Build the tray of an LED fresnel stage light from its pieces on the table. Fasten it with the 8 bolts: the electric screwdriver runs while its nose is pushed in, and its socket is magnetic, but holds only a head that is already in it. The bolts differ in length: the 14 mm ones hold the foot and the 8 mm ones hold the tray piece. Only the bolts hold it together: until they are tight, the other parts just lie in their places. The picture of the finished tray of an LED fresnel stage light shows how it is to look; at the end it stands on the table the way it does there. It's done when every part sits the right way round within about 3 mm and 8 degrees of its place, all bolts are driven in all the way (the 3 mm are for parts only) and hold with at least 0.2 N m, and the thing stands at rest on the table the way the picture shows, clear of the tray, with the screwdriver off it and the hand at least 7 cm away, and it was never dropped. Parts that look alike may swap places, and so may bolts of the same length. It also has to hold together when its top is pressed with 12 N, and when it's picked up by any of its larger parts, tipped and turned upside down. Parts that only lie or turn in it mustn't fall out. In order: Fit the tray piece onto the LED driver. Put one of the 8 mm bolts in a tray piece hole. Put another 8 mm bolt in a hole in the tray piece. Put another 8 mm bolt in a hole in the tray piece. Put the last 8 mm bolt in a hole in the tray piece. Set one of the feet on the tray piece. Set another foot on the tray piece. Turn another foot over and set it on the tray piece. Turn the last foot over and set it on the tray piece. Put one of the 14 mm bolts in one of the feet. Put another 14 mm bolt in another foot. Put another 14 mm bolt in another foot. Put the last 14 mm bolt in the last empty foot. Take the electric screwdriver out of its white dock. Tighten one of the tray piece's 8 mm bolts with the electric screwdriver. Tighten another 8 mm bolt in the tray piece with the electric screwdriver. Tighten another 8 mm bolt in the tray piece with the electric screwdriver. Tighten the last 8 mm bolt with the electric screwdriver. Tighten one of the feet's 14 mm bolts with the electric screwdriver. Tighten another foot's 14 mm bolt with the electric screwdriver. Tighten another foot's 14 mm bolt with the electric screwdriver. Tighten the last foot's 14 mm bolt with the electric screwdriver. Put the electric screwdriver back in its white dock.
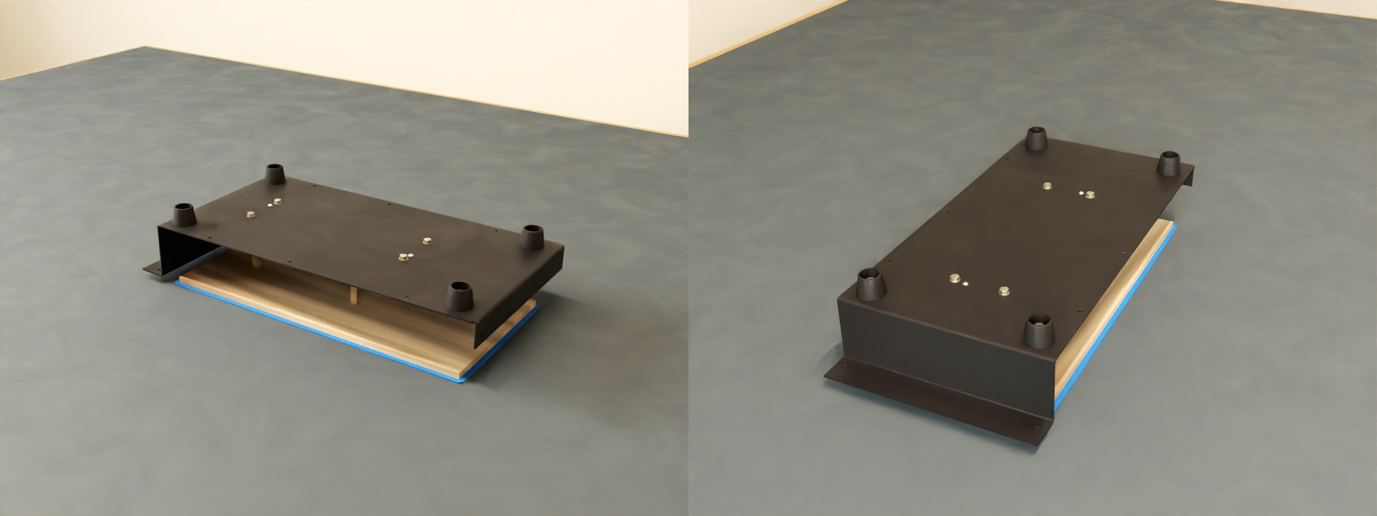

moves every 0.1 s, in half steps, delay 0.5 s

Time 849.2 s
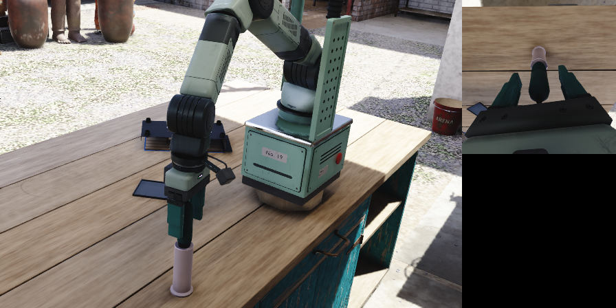C524 R488637474500600500457500409070e510533538

R502436500
R500444500
R500456500
R500468500
R498480500
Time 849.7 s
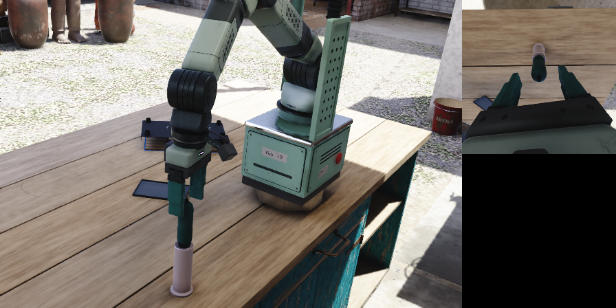C524 R488624474500600499457500410070e512528541

hold
hold
hold
hold
hold
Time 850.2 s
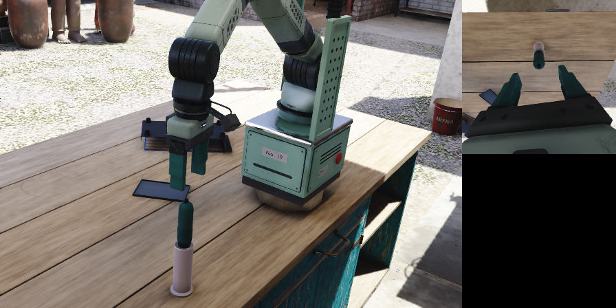C524 R488611474500600499457500409070e515522545

hold
hold
hold
hold
hold
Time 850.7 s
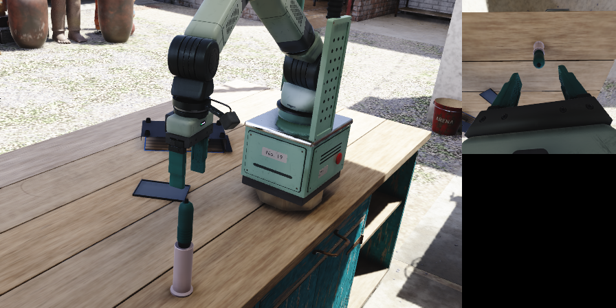C524 R488611474500600500457500410070e515522545

hold
hold
hold
hold
hold
